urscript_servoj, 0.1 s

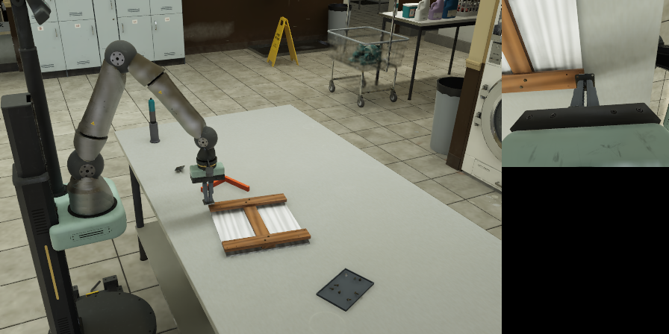R joints 2 19 -23 124 11 39 65, 411 -153 64, 0 0 -100, -99 14 0, 5. Torso joints 405. Base. Camera -35 -1540 919, 36 82 -45, 92 -40 0
servoj([0.0315, 0.3244, -0.4065, 2.1712, 0.1981, 0.6828, 1.1355])
rq_move(244)
set_torso([0.405])
set_base([0.000, 0.000, 0.0000])

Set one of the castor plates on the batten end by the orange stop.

servoj([0.0420, 0.3824, -0.3893, 2.1184, 0.2255, 0.6799, 1.1263])
rq_move(255)
